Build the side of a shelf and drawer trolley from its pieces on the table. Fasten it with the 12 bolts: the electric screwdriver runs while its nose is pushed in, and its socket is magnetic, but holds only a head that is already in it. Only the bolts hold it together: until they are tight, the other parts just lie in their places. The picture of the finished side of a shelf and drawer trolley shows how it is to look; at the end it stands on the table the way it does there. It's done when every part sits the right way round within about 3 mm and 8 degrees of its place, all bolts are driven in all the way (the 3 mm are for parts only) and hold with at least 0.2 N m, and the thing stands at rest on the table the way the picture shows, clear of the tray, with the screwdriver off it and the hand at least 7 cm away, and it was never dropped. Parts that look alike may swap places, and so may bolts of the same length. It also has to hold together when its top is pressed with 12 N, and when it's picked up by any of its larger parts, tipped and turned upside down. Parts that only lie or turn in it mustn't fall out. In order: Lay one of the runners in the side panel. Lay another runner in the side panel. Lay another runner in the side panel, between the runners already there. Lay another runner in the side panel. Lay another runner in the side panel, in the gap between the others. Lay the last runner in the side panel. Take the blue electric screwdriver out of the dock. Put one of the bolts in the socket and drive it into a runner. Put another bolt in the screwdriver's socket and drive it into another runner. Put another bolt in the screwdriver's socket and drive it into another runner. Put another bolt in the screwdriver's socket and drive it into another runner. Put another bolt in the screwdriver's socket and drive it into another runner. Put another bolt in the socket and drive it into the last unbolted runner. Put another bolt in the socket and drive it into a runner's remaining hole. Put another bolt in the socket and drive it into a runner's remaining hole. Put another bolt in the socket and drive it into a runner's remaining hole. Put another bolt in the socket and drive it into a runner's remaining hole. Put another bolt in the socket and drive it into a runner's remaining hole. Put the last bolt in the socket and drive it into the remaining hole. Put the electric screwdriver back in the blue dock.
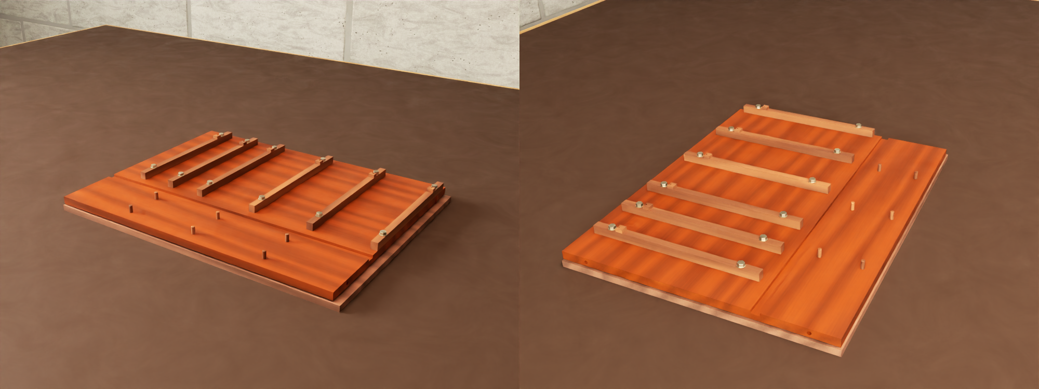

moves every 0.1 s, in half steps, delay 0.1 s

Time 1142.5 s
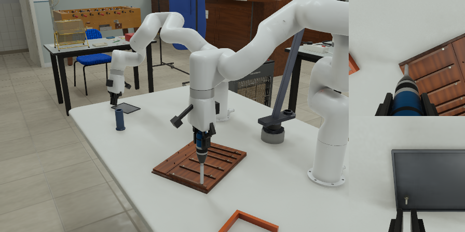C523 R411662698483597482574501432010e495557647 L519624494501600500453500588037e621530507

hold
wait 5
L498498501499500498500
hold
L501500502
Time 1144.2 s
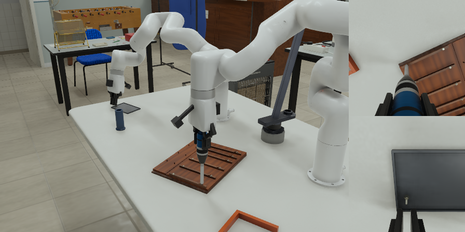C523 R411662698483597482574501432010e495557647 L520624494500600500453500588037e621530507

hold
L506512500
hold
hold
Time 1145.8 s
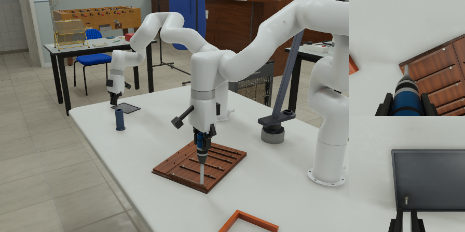C523 R411662698483597482574501432010e495557647 L520625494500600500453500588037e621530507

L506512500
hold
hold
L503512500
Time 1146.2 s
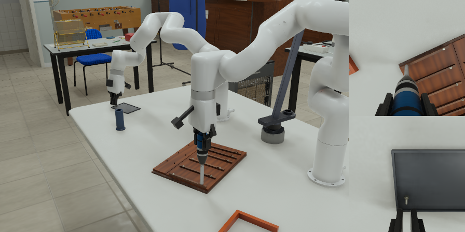C523 R411662698483597482574501432010e495557647 L520625494500600500453500588037e621530507

hold
hold
L506512500
hold
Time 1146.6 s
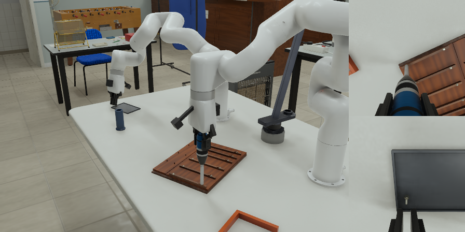C523 R411662698483597482574501432010e495557647 L520625494500600500453500588037e621530507

hold
hold
L506512500
hold
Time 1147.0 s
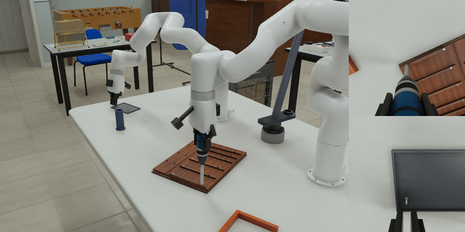C523 R411662698483597482574501432010e495557647 L520625494500600500453500588037e621530507

L506514500
hold
hold
hold
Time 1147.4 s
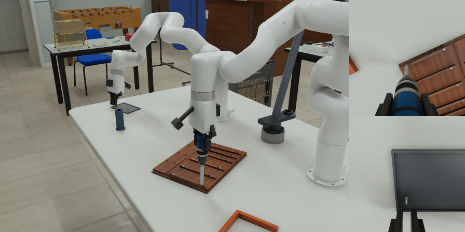C523 R411662698483597482574501432010e495557647 L520626494500600500453500588037e621530507

hold
hold
L506514500
hold
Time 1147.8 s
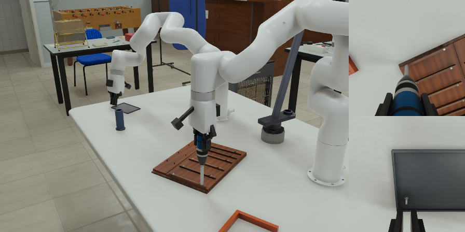C523 R411662698483597482574501432010e495557647 L520626494500600500453500588037e621530507

hold
hold
hold
hold
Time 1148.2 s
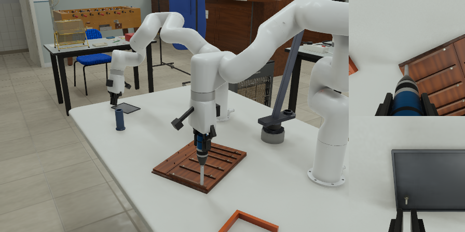C523 R411662698483597482574501432010e495557647 L520626494500600500453500588037e621530507

hold
L506514500
hold
hold
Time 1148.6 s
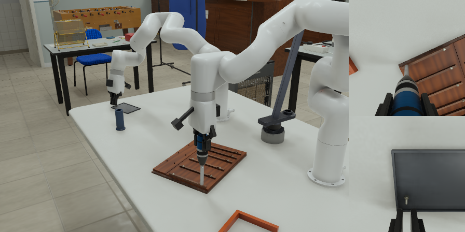C523 R411662698483597482574501432010e495557647 L520626494500600500453500588037e621530507

hold
hold
hold
L506514500
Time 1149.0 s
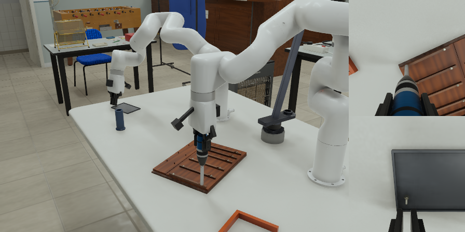C523 R411662698483597482574501432010e495557647 L520626494500600500453500588037e620530507

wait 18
R501504502500502500500
R505508503
R505512503500502497500
R501510502
R499508498
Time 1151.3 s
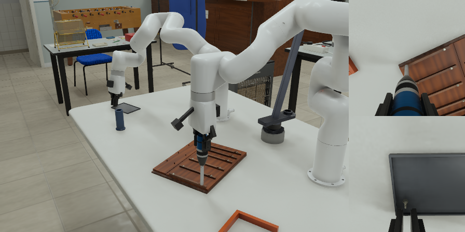C523 R412664698483597482573500431010e494558647 L520626494500600500453500588037e620530507

R500506500
R500506500
R500506500
hold
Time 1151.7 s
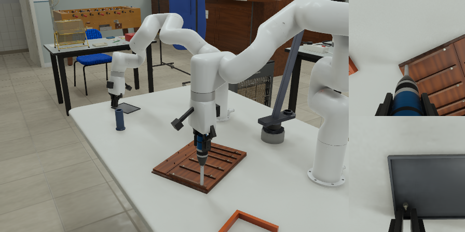C523 R412665698483597482573500431009e494559647 L520626494500600500453500588037e620530507

R500498500 L500498500500500500500
hold
R498498501
hold
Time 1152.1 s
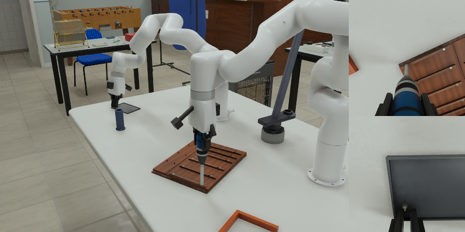C523 R412665698483597482573500431009e494559647 L520625494500600500453500588037e620530507

hold
hold
hold
R500502500
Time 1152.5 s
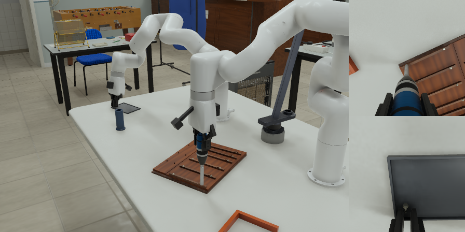C523 R412665698483597482573500431009e494559647 L520625494500600500452500588037e621530507

R500504500
R500506500
R500506500
R500506500
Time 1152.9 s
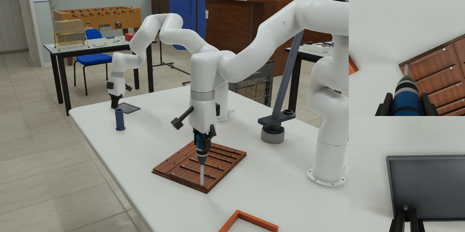C523 R412666698483597482573500431009e494559647 L520625494500600500453500588037e621530507

R500506500
hold
R500500500 L500498500
hold
